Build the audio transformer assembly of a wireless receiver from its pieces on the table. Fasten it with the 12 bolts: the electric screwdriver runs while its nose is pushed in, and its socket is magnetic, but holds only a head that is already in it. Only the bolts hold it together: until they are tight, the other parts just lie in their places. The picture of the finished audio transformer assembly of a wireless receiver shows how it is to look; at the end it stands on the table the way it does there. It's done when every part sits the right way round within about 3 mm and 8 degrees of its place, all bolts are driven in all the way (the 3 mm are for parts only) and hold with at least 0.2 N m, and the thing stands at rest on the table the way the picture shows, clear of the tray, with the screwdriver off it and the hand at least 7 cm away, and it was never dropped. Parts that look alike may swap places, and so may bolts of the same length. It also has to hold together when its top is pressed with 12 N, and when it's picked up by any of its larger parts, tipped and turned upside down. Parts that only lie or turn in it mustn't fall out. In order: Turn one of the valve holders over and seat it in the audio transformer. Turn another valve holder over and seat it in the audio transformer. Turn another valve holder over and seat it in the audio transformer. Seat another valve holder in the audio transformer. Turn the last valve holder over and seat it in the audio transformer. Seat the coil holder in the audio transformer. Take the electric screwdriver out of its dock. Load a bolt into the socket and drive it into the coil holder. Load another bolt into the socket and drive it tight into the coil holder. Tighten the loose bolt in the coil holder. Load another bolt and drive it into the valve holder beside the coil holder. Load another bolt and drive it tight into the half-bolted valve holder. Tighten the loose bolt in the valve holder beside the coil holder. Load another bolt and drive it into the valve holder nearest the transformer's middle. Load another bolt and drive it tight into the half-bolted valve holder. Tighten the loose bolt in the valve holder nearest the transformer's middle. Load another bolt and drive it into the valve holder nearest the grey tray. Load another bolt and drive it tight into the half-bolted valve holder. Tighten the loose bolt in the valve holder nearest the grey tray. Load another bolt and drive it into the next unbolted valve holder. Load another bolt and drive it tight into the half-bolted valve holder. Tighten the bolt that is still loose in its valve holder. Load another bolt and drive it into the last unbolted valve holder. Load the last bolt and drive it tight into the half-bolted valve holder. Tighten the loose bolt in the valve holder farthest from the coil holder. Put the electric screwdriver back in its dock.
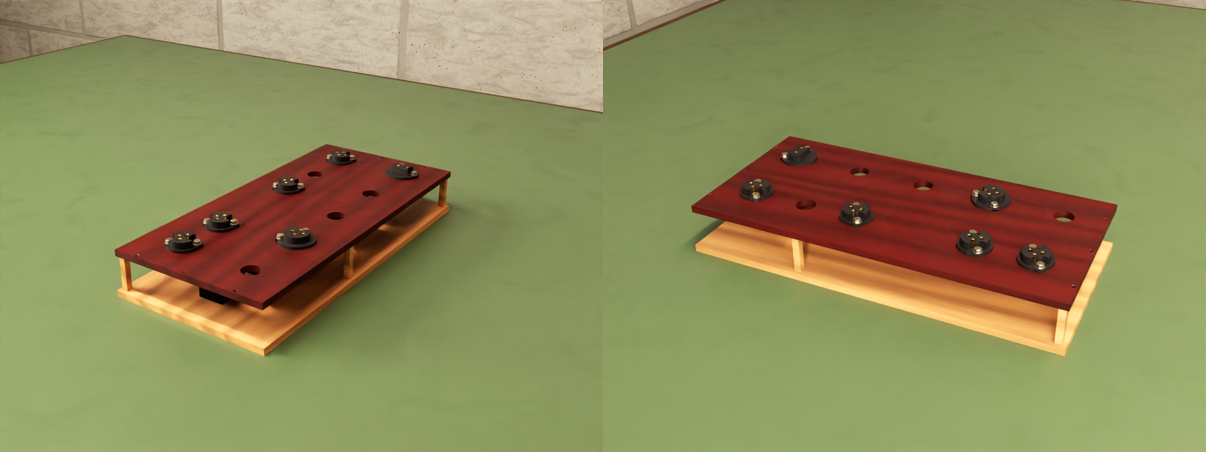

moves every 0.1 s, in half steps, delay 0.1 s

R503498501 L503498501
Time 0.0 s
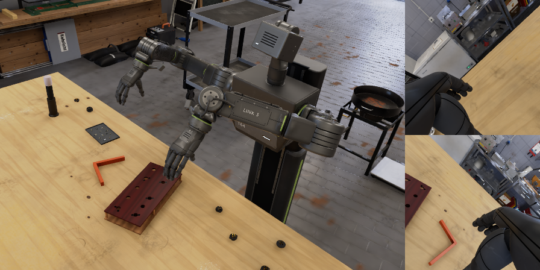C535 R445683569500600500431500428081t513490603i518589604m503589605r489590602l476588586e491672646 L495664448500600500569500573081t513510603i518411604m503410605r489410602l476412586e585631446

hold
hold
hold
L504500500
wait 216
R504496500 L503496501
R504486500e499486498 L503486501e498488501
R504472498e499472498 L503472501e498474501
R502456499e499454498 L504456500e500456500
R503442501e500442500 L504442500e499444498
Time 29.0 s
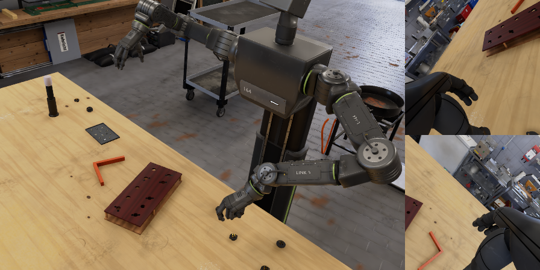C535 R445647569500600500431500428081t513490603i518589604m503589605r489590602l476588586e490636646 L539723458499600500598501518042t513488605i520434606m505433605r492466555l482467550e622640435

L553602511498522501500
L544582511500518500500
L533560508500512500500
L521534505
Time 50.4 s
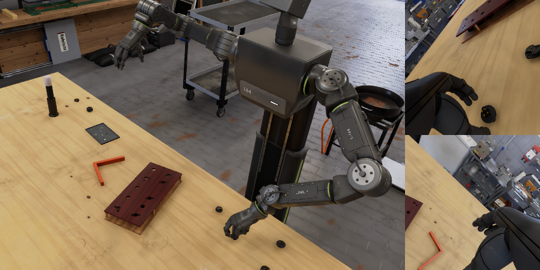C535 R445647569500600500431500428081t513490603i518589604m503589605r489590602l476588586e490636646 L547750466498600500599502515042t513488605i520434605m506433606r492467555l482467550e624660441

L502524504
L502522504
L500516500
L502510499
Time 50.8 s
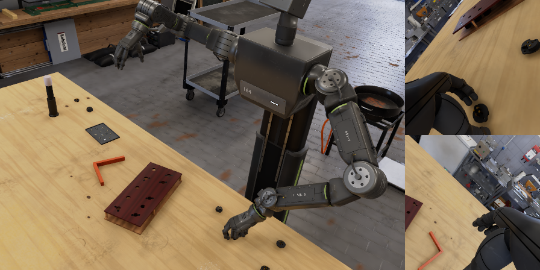C535 R445647569500600500431500428081t513490603i518589604m503589605r489590602l476588586e490636646 L547754467498600500599502515042t513488605i520434605m506433606r492467555l482467550e623663443

hold
hold
Lt500496500i500504500m500504500
Lt500495500i500505500m500506500
Li500505500
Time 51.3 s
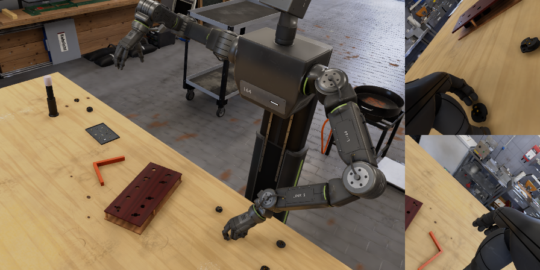C535 R445647569500600500431500428081t513490603i518589604m503589605r489590602l476588586e490636646 L547755467498600500599502515041t513488605i520434605m506434606r492467555l482467550e622664443

Lt500495500i500505500m500506500
L502502499498500501500t500494500i500505500m500506500
Li500505500m500506500
Lt500494499i500505500m500506499
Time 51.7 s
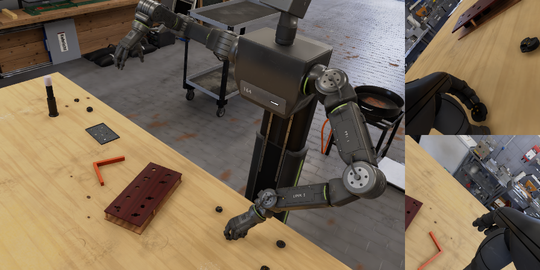C535 R445647569500600500431500428081t513490603i518589604m503589605r489590602l476588586e490636646 L547754467498600500599501515034t513487605i520440605m506441606r492467555l482467550e622664443

Lt499493499i500505500m500506499
Lt499493499i500505500m500505500
Lt500494500i500505500m500505500
Lt500498500i500501500m500505500
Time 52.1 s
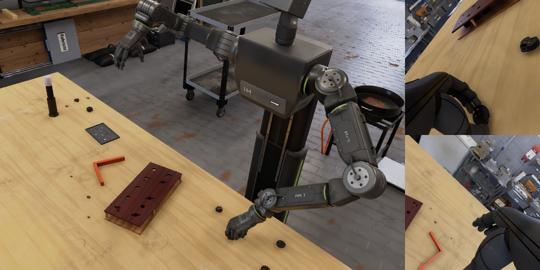C535 R445647569500600500431500428081t513490603i518589604m503589605r489590602l476588586e490636646 L547755467499600500599502515024t513484605i520447605m506449605r492467555l482467550e622664443

Li500499500m500505500
Lt500496500i500501500m500501500
Lt500491499i499504499m499502499r500499500
Lt500486497i499507498m499503497r500499498l500500498
Lt501483496i499507498m499505497r500500497l501500498
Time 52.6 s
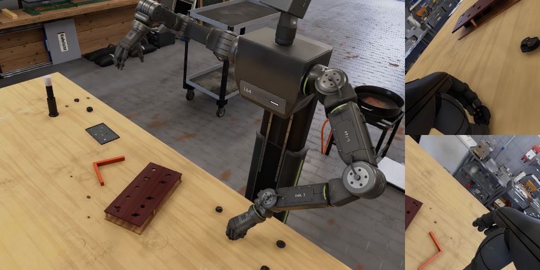C535 R445647569500600500431500428081t513490603i518589604m503589605r489590602l476588586e490636646 L547754467498600499599502515023t513485605i520448606m506452606r492467555l482467550e622664443

hold
L500502500i499508498r500500498l501499498
Lr500500498
Lt501486497r500500498l500500498
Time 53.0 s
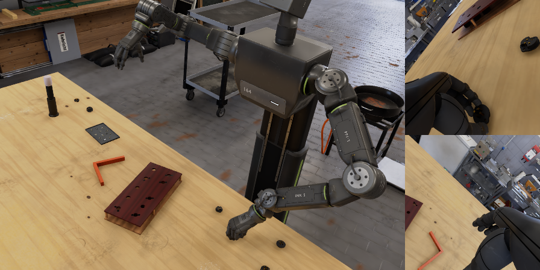C535 R445647569500600500431500428081t513490603i518589604m503589605r489590602l476588586e490636646 L547755467498600499599502515019t513482604i521448606m505453604r492467552l483467548e622664443

Lr500500498l500500498
Lr500500498
Li498508497r500500498l500500498
Lr500499498
Ll500499498
hold
Lr499499499
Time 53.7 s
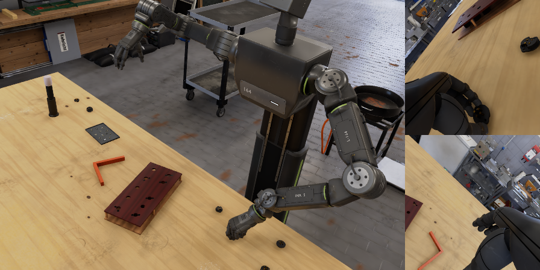C535 R445647569500600500431500428081t513490603i518589604m503589605r489590602l476588586e490636646 L547755467498600499599502515019t512482604i521448606m504453604r492466548l482466544e622664443

Li498509497l500499499
hold
Lm501503499r500499499
Lt501488498i498507498m501502500
L502498499t501489498i499507498r500499500
L502494499t501490498i499506498m500502499
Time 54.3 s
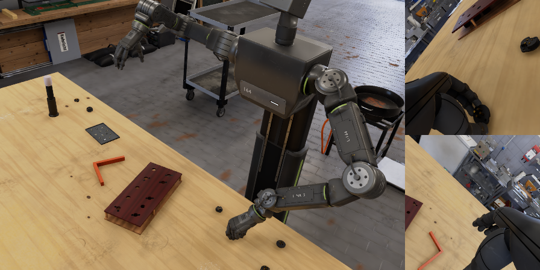C535 R445647569500600500431500428081t513490603i518589604m503589605r489590602l476588586e490636646 L547755467498600499599502515019t512482604i520448606m506452605r491464547l482465542e622664443

L502488499t501491499r500500501l500500501
L504482500t501492499
L505476502m500502499r500501501l501501502
L504472503m500501500r500501501
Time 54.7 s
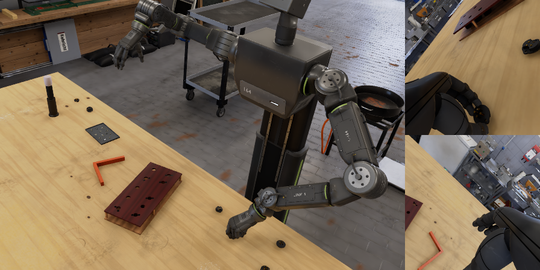C535 R445647568500600500431500428081t513490603i518589604m503589605r489590602l476588586e490636646 L547753466498600499599502515020t512483605i520448606m506452605r491464547l481465543e623663443

L501474502r500501502e498480492
L500480500t501492499i499505499
Ll500500501
hold
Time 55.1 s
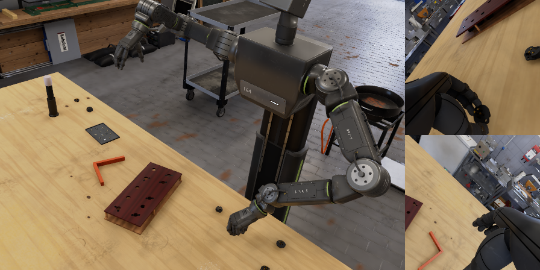C535 R445647569500600500431500428081t513490603i518589604m503589605r489590602l476588586e490635646 L547749467498600499599502515020t513483605i520448606m506452606r492465549l482466545e623660441

L503498501t501493499
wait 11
Lr500500501
hold
hold
hold
hold
hold
hold
hold
Ri501500500r500489501l500497502
Rm501500500r500467495l501480506
Ri502500500m502500500r501448473l505453495
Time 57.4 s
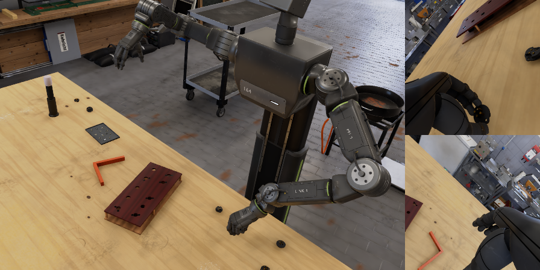C535 R445647569500600500431500428081t513490603i518589604m503589605r489588603l476587586e490635646 L547748467498600499599502515020t513482605i520448606m506452606r492465551l482466545e623660441

Rr502456458l506449471
Rr502478460l504467461
Rr501496478l501491470
Rl500500489 Lt502493499
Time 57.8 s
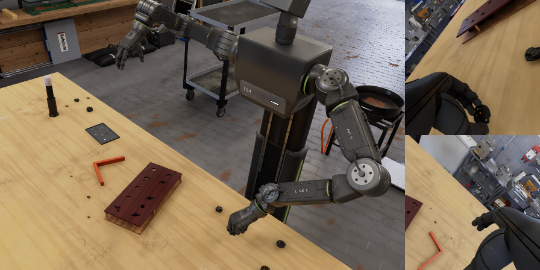C535 R445647569500600500431500428081t513490603i520589604m505589605r491533564l482532564e490635646 L547748467498600499599502515020t513482605i520448606m506452606r492465551l482466545e623660441

Rr500500498
Rr500500499l501500498 Lt501493499
hold
hold
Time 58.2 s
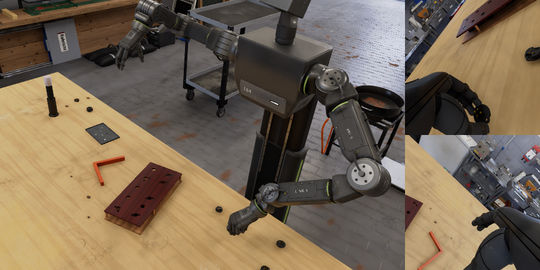C535 R445647569500600500431500428081t513489603i520589604m505589605r492534556l482532552e490635646 L547748467498600499599502515020t514483605i520448606m506452606r492465551l482466545e623660441

hold
hold
hold
Lt500493499
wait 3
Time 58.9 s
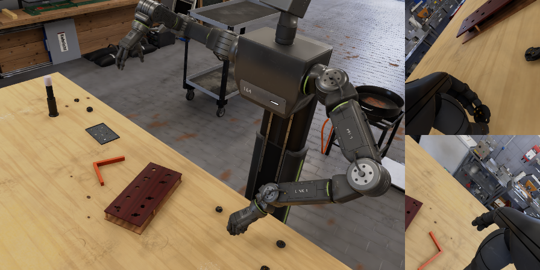C535 R445647569500600500431500428081t513489603i520589604m505589605r492534556l483532551e490635646 L547748467498600499599502515020t513483605i520448606m506452606r492465551l482466545e623660441

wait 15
R503502501t500504501i500494501m500496500 L501498502
R503510505496498497500t500509501i500488501m500491500 L497496504504498500500
R504524512495494494500t500511501i500486501m500488500 L493494504510496502500
R503540519490490489500t500513500i500488500m500488500e528530515 L487492505517496502500
R504558525486486485500t500512500i500489500m500488500e535548516 L480488506524494503500
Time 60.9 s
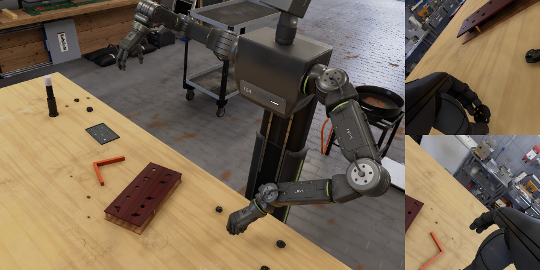C535 R445648569501600499431500427073t513496604i520580606m505583605r492534556l483532551e492636647 L546748467498600501599502516020t513483605i520448606m506452606r492465551l482466545e623659441

R506578529479482481500t500511500i500496500m500489500 L473486509531494504500
R508594529476480479500t500506500i500496500m500495500e549570513 L468486512537492506500
R510602524471478479500t500502500i500499500m500499500 L463484512541490506500
R515606517467478479500t500512499i500492499m500495499r500500498l500500498 L462482513544488507500
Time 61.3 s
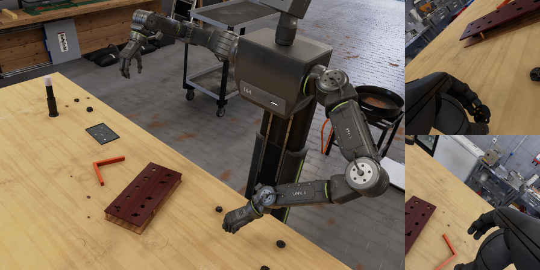C535 R446658572511599491438500422047t513510605i520569606m505569605r492534556l483532551e499645650 L543747469496599515598501519020t513483605i520448606m506452606r492465551l482466545e621658440

R520606503464480482500t501524495i499487498m500489497 L462482513544488507500
R524606490460482484500t500499500i500501500m500499500r500500499l500500499 L463482515545490508500
R529602478458484488500t500491501i500505501r500500501l500500501 L464482516545490508500
R531600468459486490500 L464482514544490507500
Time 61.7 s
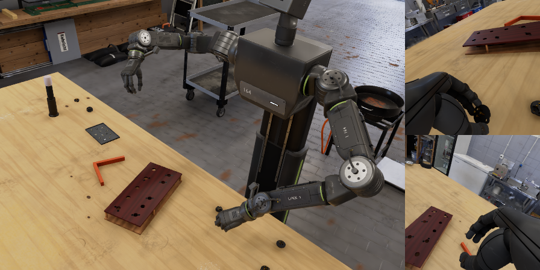C535 R449679574526592472449489415022t513526602i519559604m505561604r492534554l482532549e506656650 L535743472490590542596498526020t513483605i520448606m506452606r492465551l482466545e616657439

R534596458458488492500 L463482515544490507500
R536594448459490494500 L463480512544488507500
R540588434457492495500 L463480512546488506500
R545584421458492497500 L465480511544488507500
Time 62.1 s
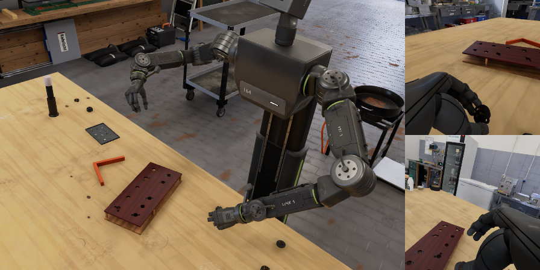C535 R455695567534581453455470416042t513512605i520566606m505567605r492534555l482532550e511668646 L528740475484576563595495531020t513483605i520448606m506452606r492465551l482466545e610657438

R549578412459494499500 L465484511544490507500
R554574405459496499500 L466486513544490507500
R558564403462496500500 L465488516544490507500
R562554401464496500500 L465486516546488506500
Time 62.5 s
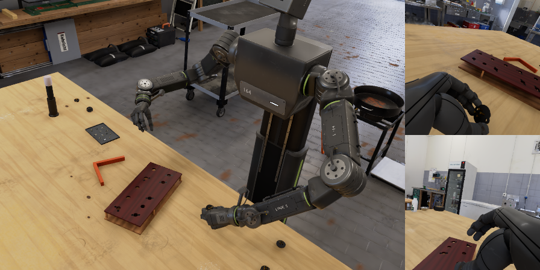C535 R462709552538567436457451424042t513512605i520566606m505567605r492534555l482532550e517684635 L521737478477557579593489535020t513483605i520448606m506452606r492465551l482466545e603657439

R561544396467498501500 L466486517545488508500
R561536392469498500500 L464484518545488508500
R565530390471498501500e535546415 L463484519545488508500
R569526390473498500500 L463484519544490507500
